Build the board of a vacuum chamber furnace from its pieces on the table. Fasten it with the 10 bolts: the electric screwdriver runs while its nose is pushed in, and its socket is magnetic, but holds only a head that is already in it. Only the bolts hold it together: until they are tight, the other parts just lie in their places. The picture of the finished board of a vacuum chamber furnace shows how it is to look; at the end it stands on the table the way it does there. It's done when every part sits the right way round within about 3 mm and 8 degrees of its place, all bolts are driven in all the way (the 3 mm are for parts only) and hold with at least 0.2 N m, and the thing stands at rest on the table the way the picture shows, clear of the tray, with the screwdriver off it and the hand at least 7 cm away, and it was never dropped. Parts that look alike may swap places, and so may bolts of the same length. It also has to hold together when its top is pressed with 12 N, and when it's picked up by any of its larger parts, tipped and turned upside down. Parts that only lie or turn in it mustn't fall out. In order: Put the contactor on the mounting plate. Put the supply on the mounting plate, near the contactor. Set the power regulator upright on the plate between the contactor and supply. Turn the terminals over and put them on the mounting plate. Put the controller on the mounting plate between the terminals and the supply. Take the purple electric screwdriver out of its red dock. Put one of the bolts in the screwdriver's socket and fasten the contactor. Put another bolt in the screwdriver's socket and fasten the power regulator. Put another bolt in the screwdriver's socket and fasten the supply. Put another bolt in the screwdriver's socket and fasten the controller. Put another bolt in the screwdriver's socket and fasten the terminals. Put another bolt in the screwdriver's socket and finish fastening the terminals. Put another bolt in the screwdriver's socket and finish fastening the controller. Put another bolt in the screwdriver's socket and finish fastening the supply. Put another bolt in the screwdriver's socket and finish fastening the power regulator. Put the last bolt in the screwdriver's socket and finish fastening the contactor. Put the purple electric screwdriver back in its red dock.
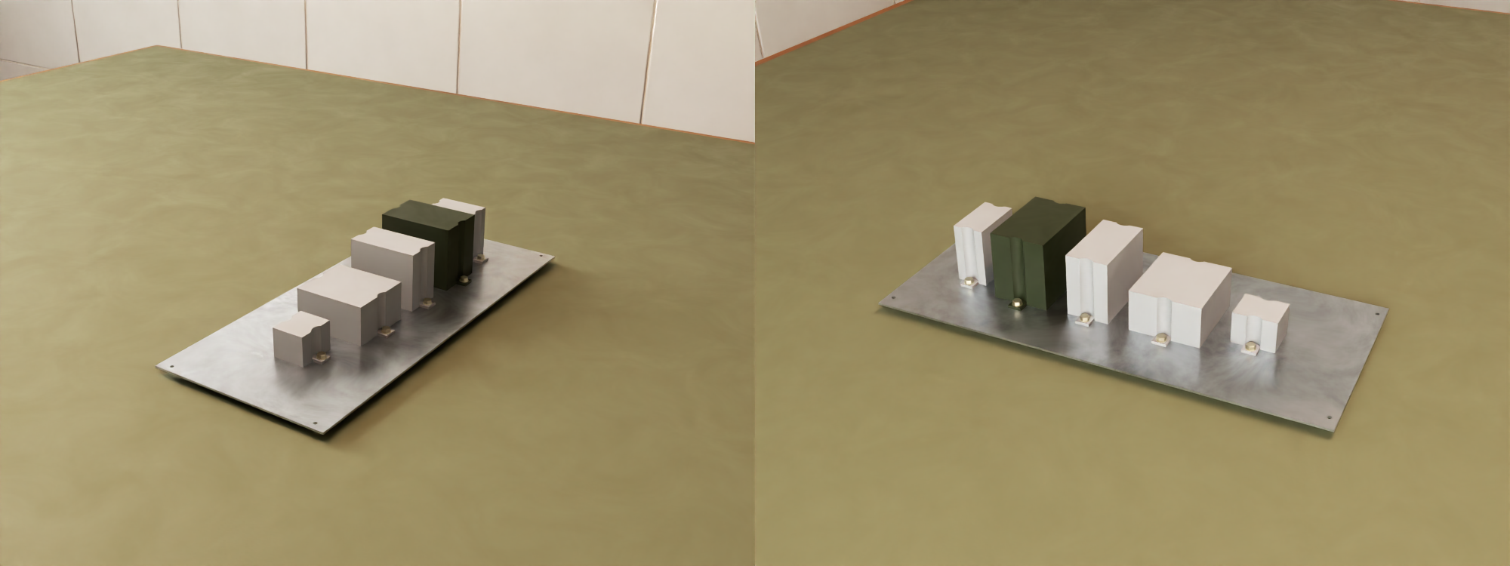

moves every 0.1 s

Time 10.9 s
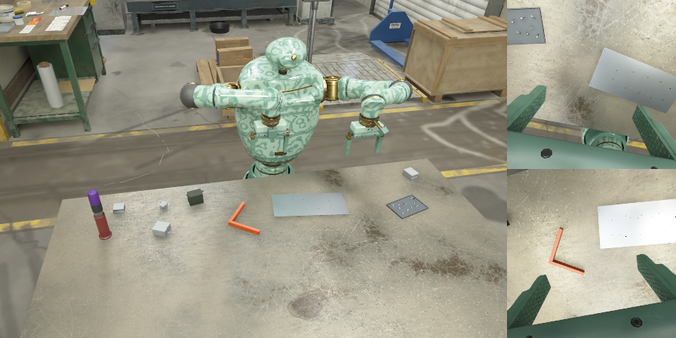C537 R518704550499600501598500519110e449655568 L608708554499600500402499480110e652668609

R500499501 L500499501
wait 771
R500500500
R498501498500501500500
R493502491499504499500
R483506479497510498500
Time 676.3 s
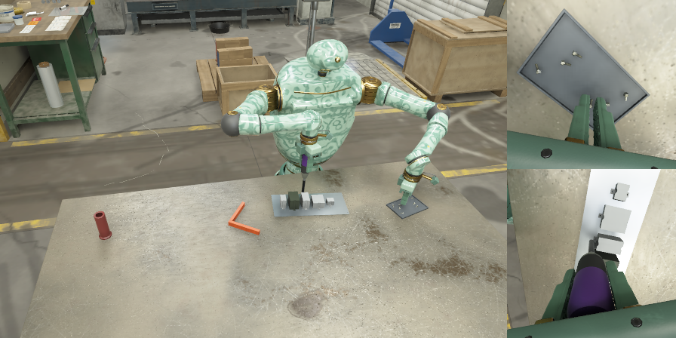C537 R556732564500600500547500412037e485679561 L663770553499600499445499416007e700695612

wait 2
L500500500
R501499498 L500501501
R503500496500500499500 L500503501
R503501496 L500504501
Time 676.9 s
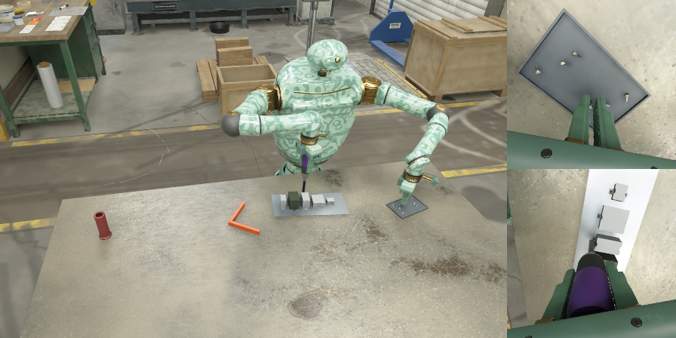C537 R557732563501600501547500412037e485680561 L663770553500600499445499416007e700696612

R503501497 L499504501
R502502498 L499505501
R501502499 L499505501
R500502499 L500504500
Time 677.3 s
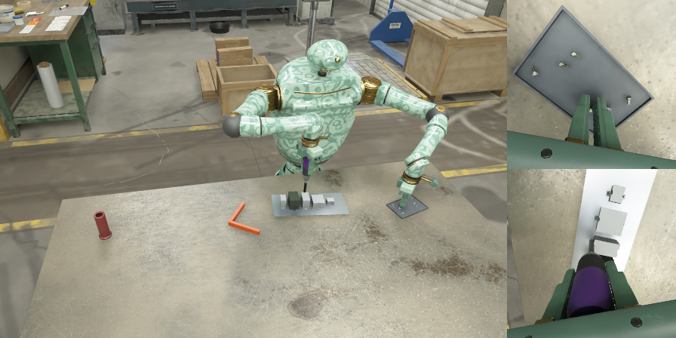C537 R558734562501600501547500412037e486681561 L663773553499600499445499416007e700697611

L500504500
R500501500 L499504501
R500501501 L499503501
R500501502 L500502500
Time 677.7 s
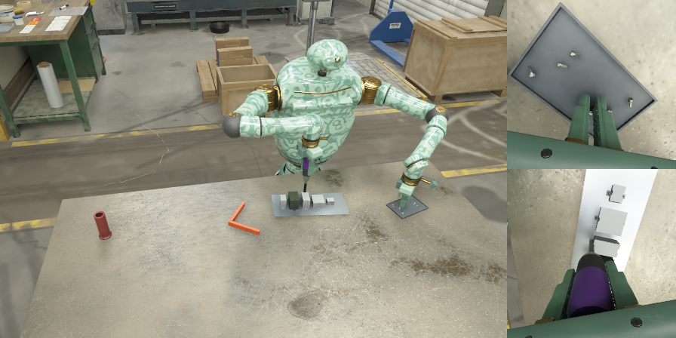C537 R558734562501600501547500412037e486681561 L663774553500600499445499416007e699698611

R499501502 L500501500
R499499502
hold
R500499500
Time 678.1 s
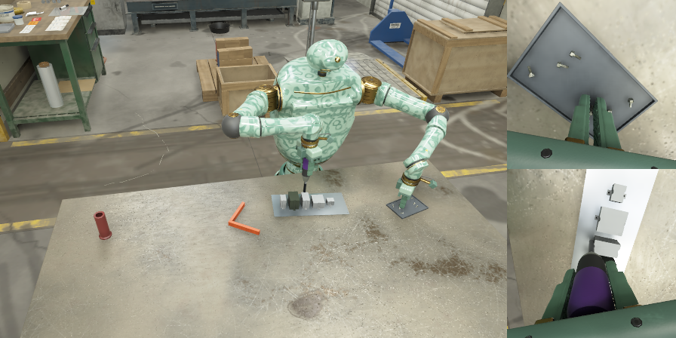C537 R557735562501600500547499412037e485681561 L663774553500600499445499416007e699698611

hold
hold
hold
hold
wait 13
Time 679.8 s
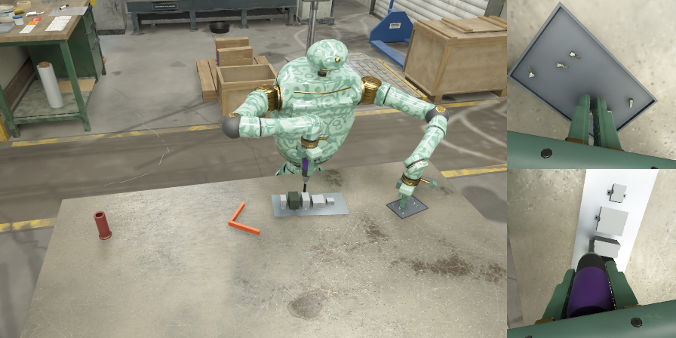C537 R557735562501600500547500412037e485681561 L663774553500600499445499416007e699698611

L500501500500500500503
L500501500500500500503
R501500500 L500501500500500500497
R500502500
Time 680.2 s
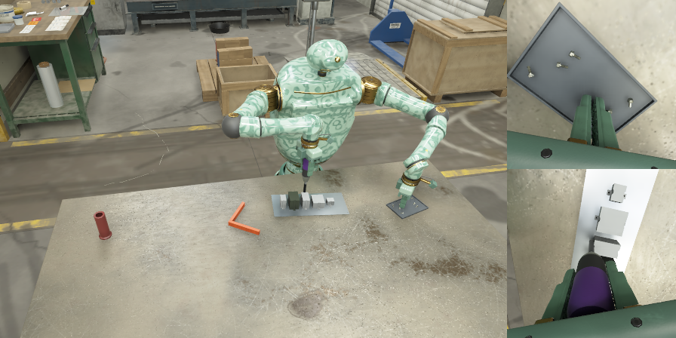C537 R557735562501600500547500412037e486681561 L663774553500600499445499416003e699698611

R500503500 L500501501500500500495
R500503500
hold
R500503500
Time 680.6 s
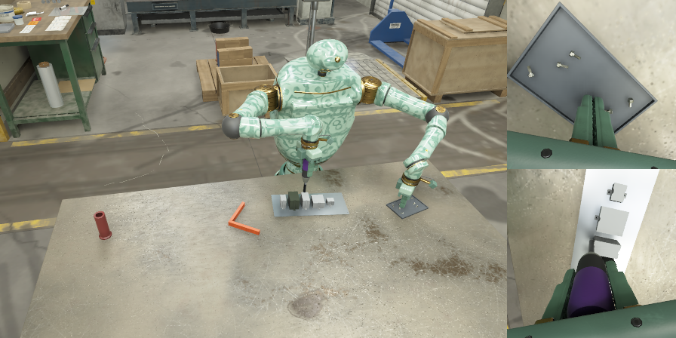C537 R557736562501600500547500412037e486682561 L663774553499600499445499416001e699698611

hold
hold
hold
R501503500
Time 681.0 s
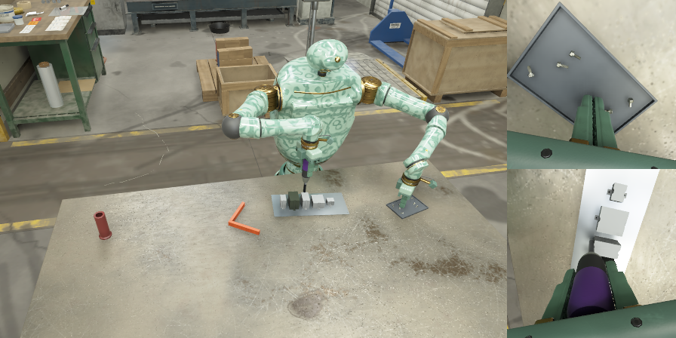C537 R557736562501600500547500412037e485682561 L663774553499600499445499416001e699698611

hold
R500503500
hold
hold
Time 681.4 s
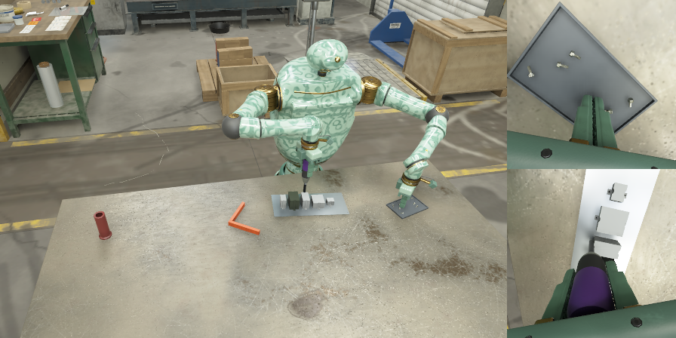C537 R557736562501600501547500412037e486682561 L663774553499600499445499416001e699698611

R500503500
hold
hold
hold
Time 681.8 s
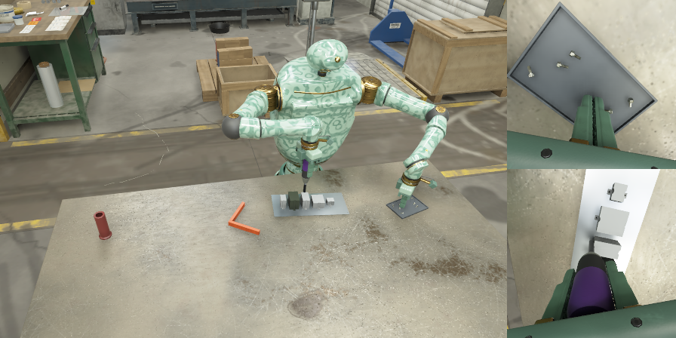C537 R557737562501600501547500412037e485682561 L663774553499600499445499416001e699698611

hold
hold
hold
R500503500
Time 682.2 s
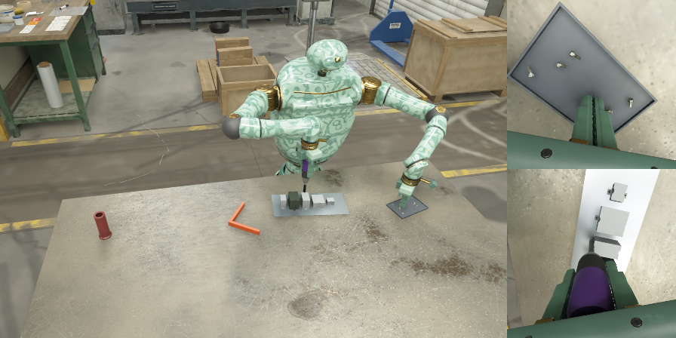C537 R557737562501600501547500412037e485682561 L663774553499600499445499416001e699698611

hold
hold
R500503500
hold
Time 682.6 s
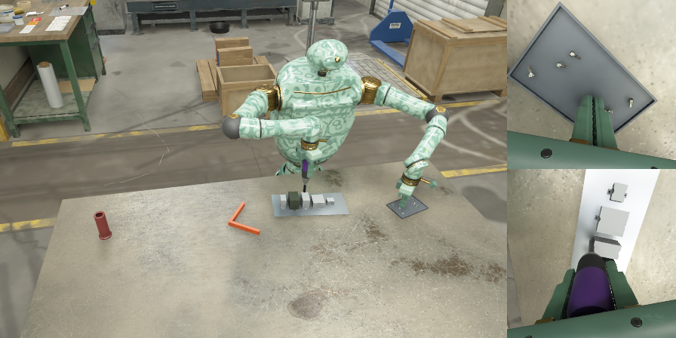C537 R557737562501600501547500412037e485682561 L663774553499600499445499416001e699698611

R501503501
hold
hold
R500503500
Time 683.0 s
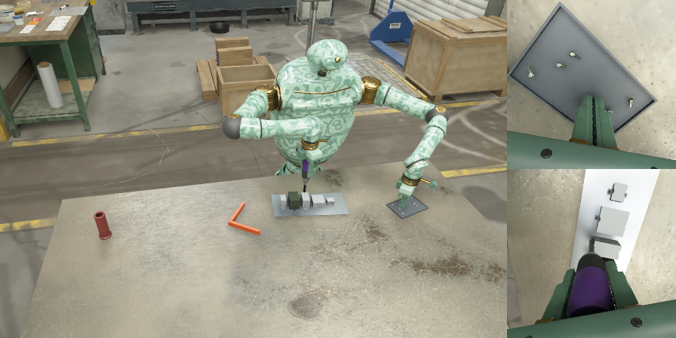C537 R557737562501600500547500412037e486682560 L663774553499600499445499416001e699698611

hold
hold
hold
hold
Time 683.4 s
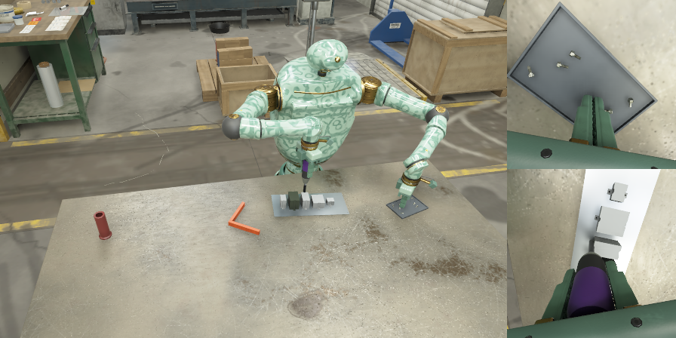C537 R557737562501600500547500412037e486682560 L663774553499600499445499416001e699698611

hold
hold
hold
hold
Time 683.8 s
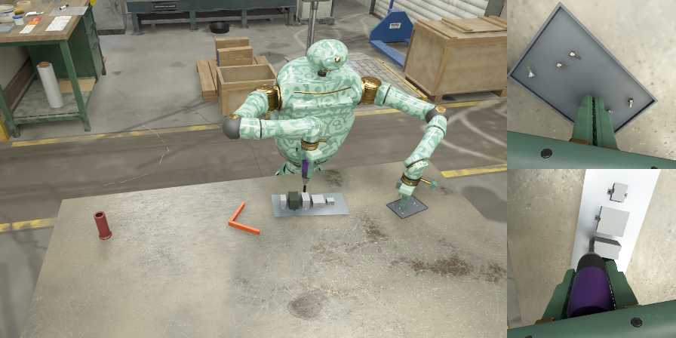C537 R557737562501600500547500412037e486682560 L663774553499600499445499416001e699698611

hold
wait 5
R500498500500499499500
R501489500500497499500
R501485500500496500500
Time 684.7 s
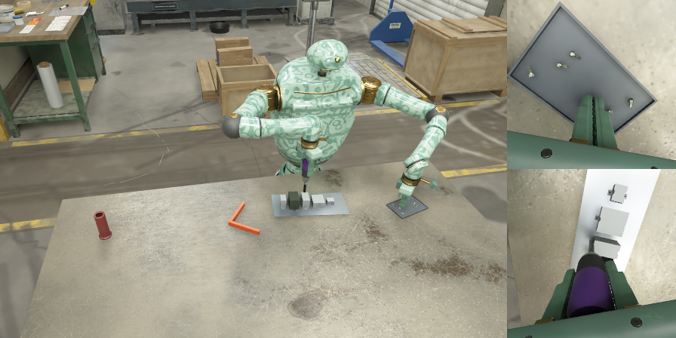C537 R557735562501600501549500413037e485682561 L663774553500600499445499416001e699698611

R501488500
hold
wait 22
R500498500499500499500
hold
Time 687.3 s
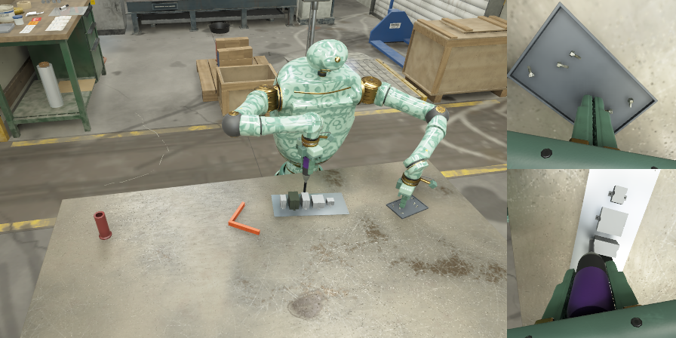C537 R557733562501600501550500414037e486680561 L663774553499600499445499416001e699698611

hold
hold
hold
hold
R500499500499500500500
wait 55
R500495501 L500498500
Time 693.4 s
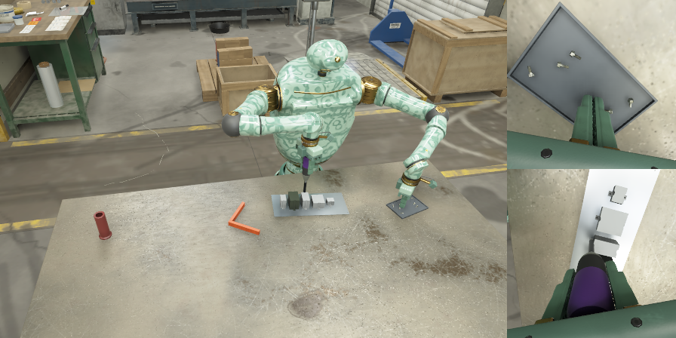C537 R557733562501600501550500414037e485680561 L663774553500600499445499416001e699698611

R500491502 L500495500
R500482503 L494489498499499502500
R500471503 L486484496499497506500
R501466498 L472483493498493511500
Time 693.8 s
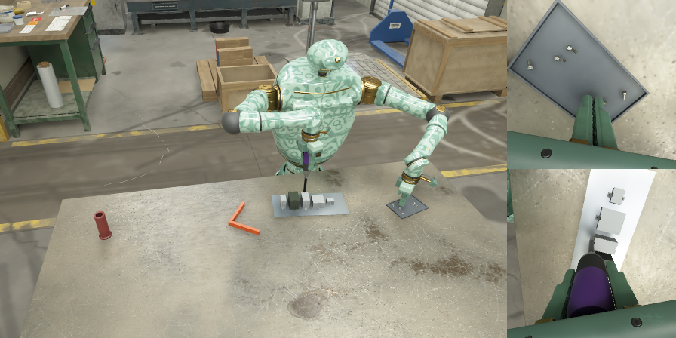C537 R557726562501600500550499414037e485676561 L660771552496600499447497415001e699696611

R503467490 L459486491498490516500
R505473483 L451489489498489520500
R506479478500499500500 L449490487498488522500e494506493
R507482477 L448489487499488523500
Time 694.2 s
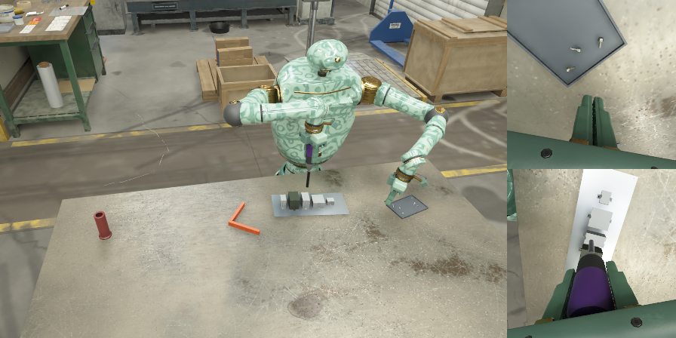C537 R559715556501600500551500414037e488669562 L641766547471595494464483408001e697698608

R507481477 L447489487500488523500
R506480477 L448489488500488523500
R506481478 L449488489501489523500
R507482478499499500500 L448486488502489524500
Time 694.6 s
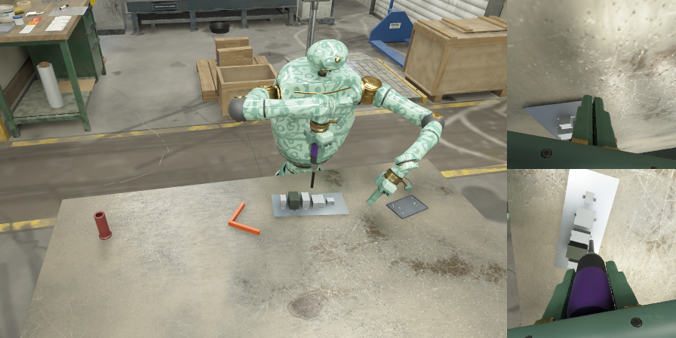C537 R562707546501600501551500414037e492664562 L618762542443581488486476404001e693704605

R507482477 L449484485503490524500
R507482477 L447483484504491524500
R507482477 L447483484504491524500
R507483477 L449485485505492524500
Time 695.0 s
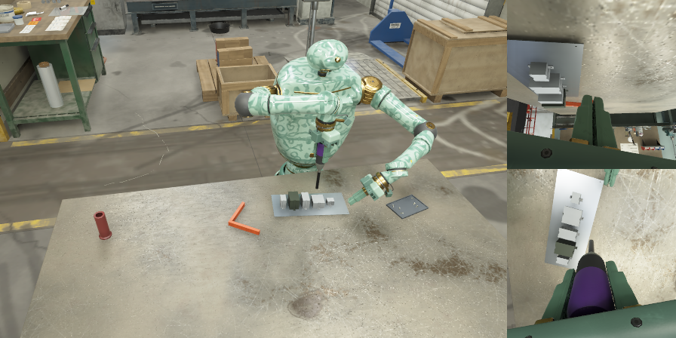C537 R565701536501600500552500414037e499659562 L596755536421559483507481402001e685713600

R506484478499499500500 L451487485505493524500
R504491483 L453488486505494523500
R503500488 L454489486506494522500
R501510494 L463490489505496518500
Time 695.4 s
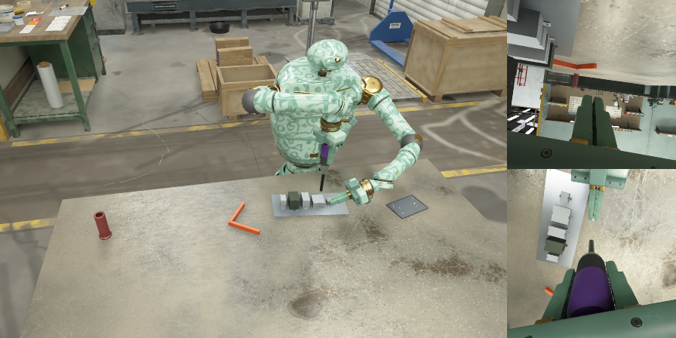C537 R567697528501600500553500415037e504657561 L575750530408532480519494402001e672725597

R500516498 L474493494503497513500
R499515500 L486496498502498508500
R500511501
R501505501
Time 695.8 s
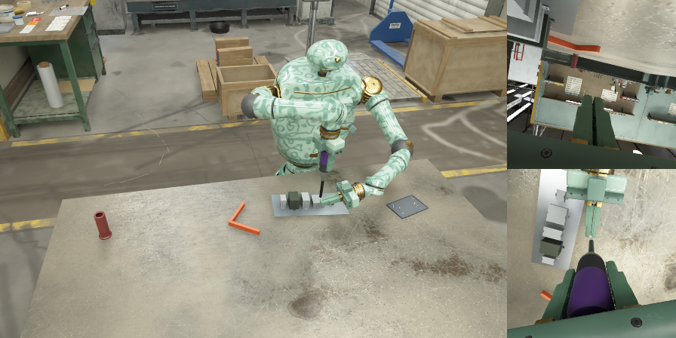C537 R567704527501600500553499415037e504660560 L568748528405521478522501403001e665730597

hold
hold
hold
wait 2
R499498501501500500500
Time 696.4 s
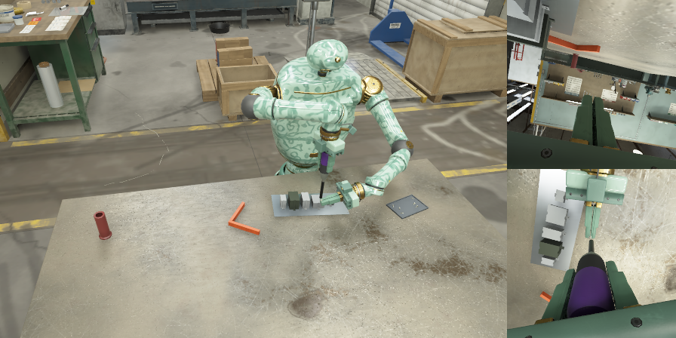C537 R567704527501600500553499415037e504661560 L568748528405521478522501403001e665730597

hold
hold
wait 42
R501499502
R502500502
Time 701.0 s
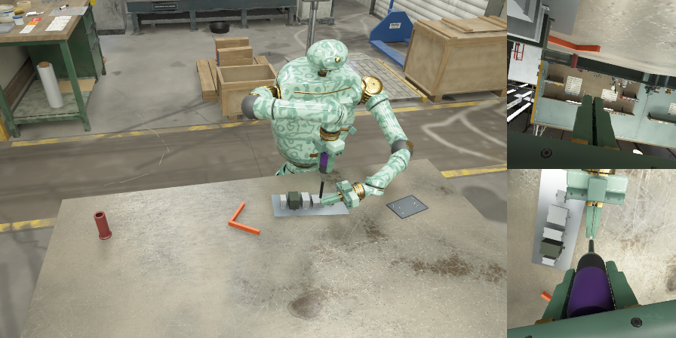C537 R567705527501600501553500415037e504661560 L568748528405521478522501403001e665730597

R502502502500501500500
R503503502500502500500
R503504503499502500500
R502503502
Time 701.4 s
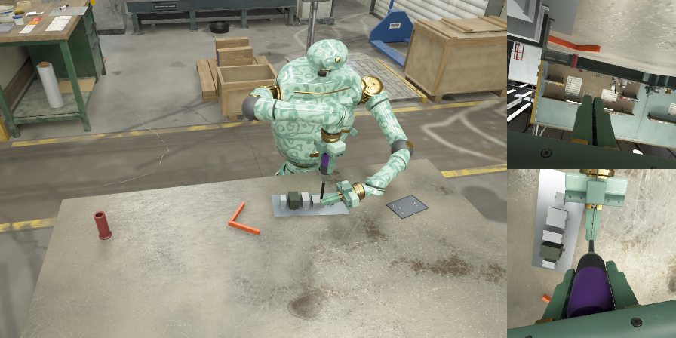C537 R568706528501600500551500414037e504662559 L568748528405521478522501403001e665730597

R500502502500501500500
R500500501
R500500501500499500500
R501499500500496500500
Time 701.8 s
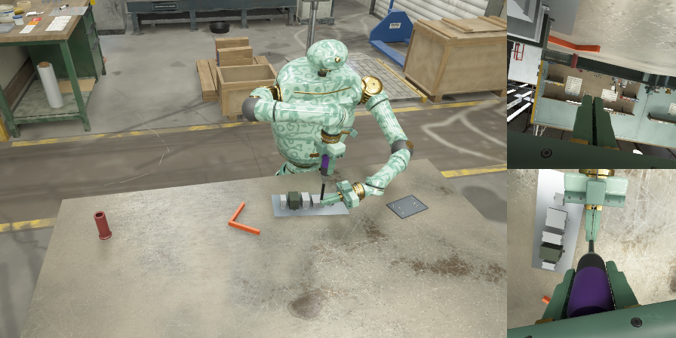C537 R568708528501600500551500414037e504663559 L568748528405521478522501403001e665730597

hold
R501499502500504500500
R500499504500507500500
R497499503500499500500
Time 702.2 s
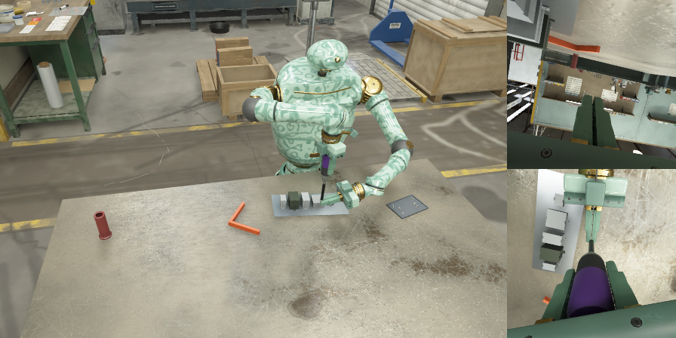C537 R569708528501600500549500413037e504663559 L568748528405521478522501403001e665730597

R497498500500494500500
R500498499500501500500
R502498500500506500500
R500499503500499500500
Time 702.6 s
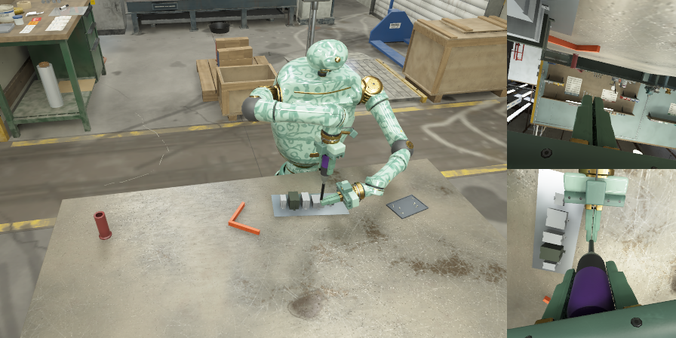C537 R568708528501600501549500413037e504663559 L568748528405521478522501403001e665730597

R498499503500495500500
R498498501500501500500
R499498499500504500500
R500499500500495500500
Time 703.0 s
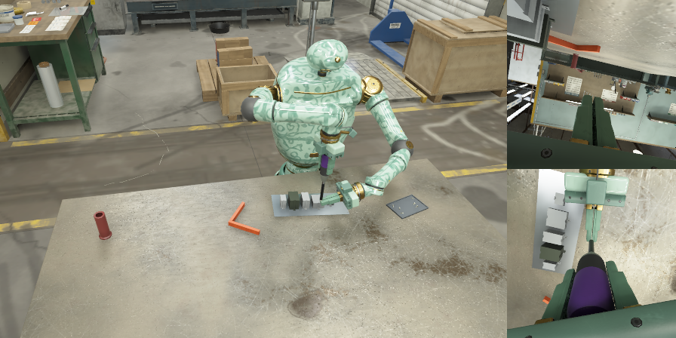C537 R568708528501600500549500413037e503663559 L568748528405521478522501403001e665730597

R501499501500492500500
R500499502500506501500e501504498
R500499501500515501500 Le500498499
R500500500500505500500 L500499500
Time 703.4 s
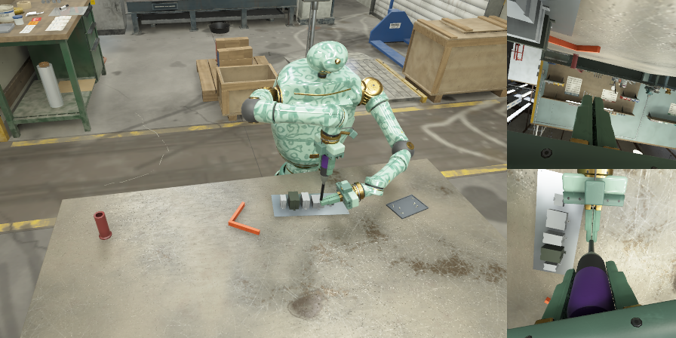C537 R568708528501600500548500412037e504664559 L568748528405521478522501403001e666731596

R500497501500494500500
hold
R500500500500498500500
hold
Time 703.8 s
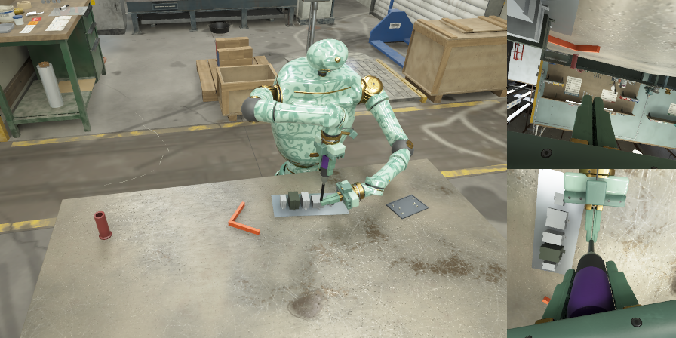C537 R568708528501600501550500413037e504663559 L568748528405521478522501403001e665730596

hold
hold
hold
hold
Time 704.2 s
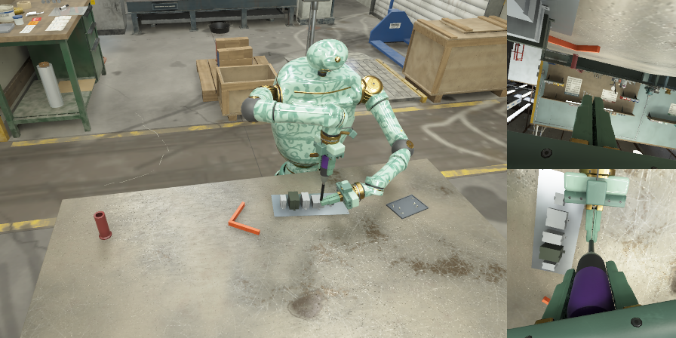C537 R568708528501600500550500413037e504663559 L568748528405521478522501403001e665730596

hold
hold
hold
R500499501
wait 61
L500499501499500500514
L500499501499500500507
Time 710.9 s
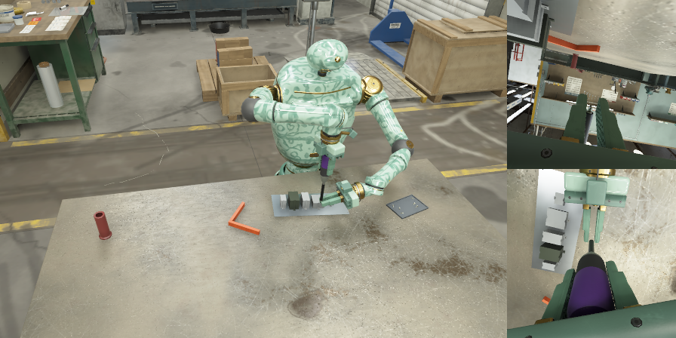C537 R568708528501600501550500413037e504663559 L568748528405521478522500403015e666730596

L500500501500500500500
hold
R500496501 L501499501
R500494501 L504498502
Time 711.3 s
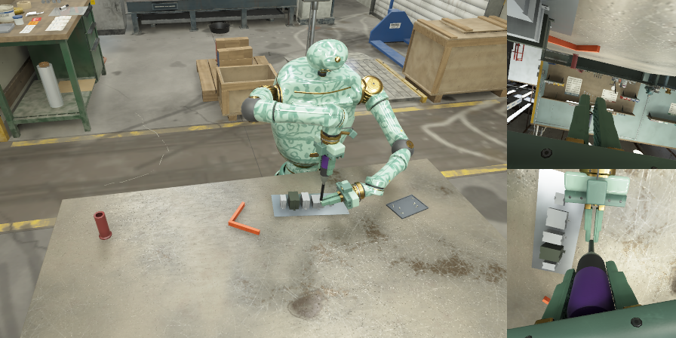C537 R568708528501600501550500413037e504663559 L568748528405521478522501403007e666730596

R501493506 L510497504499500499500
R501495516 L518497506496501497500
R502500528 L526499507491503493500
R502508538500501500500e489511499 L531503507486505487500
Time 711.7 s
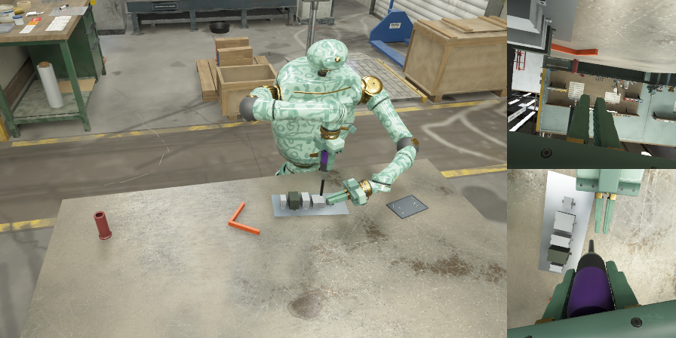C537 R569708536501600500550499413037e502662560 L577747530406526479519490402007e672728599

R502514544 L534506507481508483500e524485506
R501515547500502500500e492513498 L535507508478510481500
R501518546 L536510508478511480500
R501517544501501500500 L537506508478513480500
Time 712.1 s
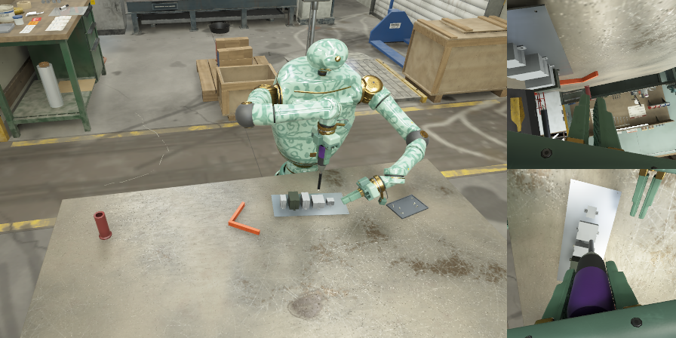C537 R570715555501600499548499412037e498668559 L592751533413545480499457410007e681722602

R501523538 L537508510479514479500
R501528525501501500500 L538508508480515480500
R501529514 L539507508481517480500
R500525507 L539506509482518480500
